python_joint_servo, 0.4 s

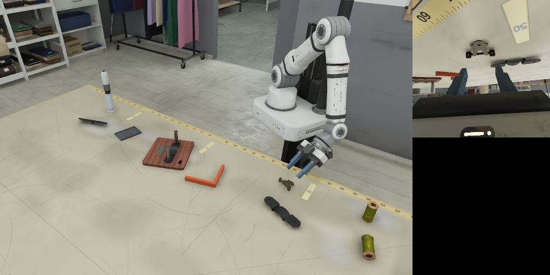R joints -77 39 122 -85 49 156, 326 420 66, 76 -3 -65, 3 100 0, 52. Torso joints 455. Base. Camera 1079 1074 844, -40 -73 -55, -88 47 0
arm.servo_j([-1.343, 0.687, 2.136, -1.485, 0.857, 2.721])
arm.gripper.move(0.052)
torso.move(0.455)
base.move(0.000, 0.000, 0.000)

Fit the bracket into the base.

arm.servo_j([-1.343, 0.694, 2.135, -1.491, 0.854, 2.728])
